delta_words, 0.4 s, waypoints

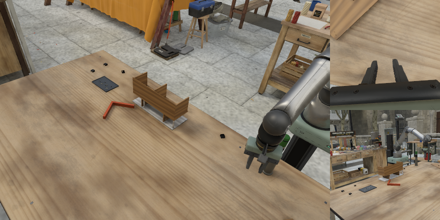R 366 704 533, 0 100 1, -92 0 39, 34. Base. Camera 1620, 4 65 76, 100 -6 0

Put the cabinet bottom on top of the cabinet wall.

R right 4 down 28 near 90 ccw 15 close 1 B500500500
